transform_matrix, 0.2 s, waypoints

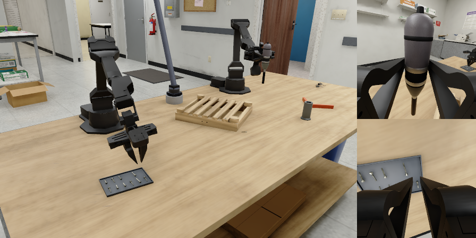R 525 -569 59, 8 14 -99, 25 96 16, 12. L 454 193 296, 82 -57 1, -57 -82 0, 35. Camera 1199 -960 512, -71 59 -37, 64 77 0
right matrix: -0.965 0.250 0.076 0.525 0.259 0.955 0.143 -0.569 -0.037 0.158 -0.987 0.059; gripper: 0.012
left matrix: -0.005 -0.568 0.823 0.454 0.004 -0.823 -0.568 0.193 1.000 0.000 0.006 0.296; gripper: 0.035

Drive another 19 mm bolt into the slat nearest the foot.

right matrix: -0.981 0.191 0.038 0.516 0.194 0.978 0.072 -0.611 -0.024 0.078 -0.997 0.051
left gripper: 0.025
